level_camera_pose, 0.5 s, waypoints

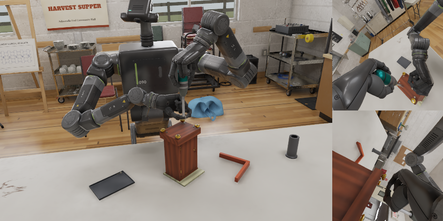R 56 422 895, 52 22 -83, 85 -1 53, 0, tips 18 41 105, 19 53 107, 7 45 62, -10 43 56, -22 42 51. L 45 274 869, -4 100 -2, 93 4 35, 28, tips 15 -26 124, 23 -68 125, 6 -69 125, -10 -43 56, -22 -42 51. Base. Camera 654, -2 40 92, 100 5 0
R514606474552522417585499553000t500500500i500500500m500500500r500500500l500500500 L511569467496600498593504535028t500500500i500500500m500500500r500500500l500500500 B500500500

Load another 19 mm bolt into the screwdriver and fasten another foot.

R516612473553520418584500554000t501505498i501494497 L515574475495600499598505517012t501484496i499507498m500508497r499501500
